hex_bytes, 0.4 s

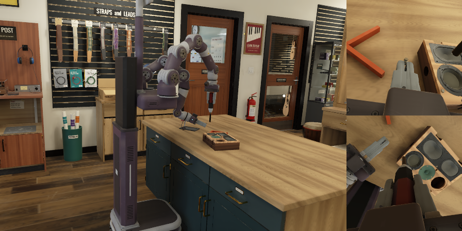R 277 272 1941, 0 100 0, 92 0 -38, 32. L 246 455 2006, 92 40 4, 7 -8 -99, 2. Base. Camera 554, 1 19 98, 100 -3 0

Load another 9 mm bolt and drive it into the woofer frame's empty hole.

8407AC8407FE7FC780FFF82F9468017389C4927FFF800800800
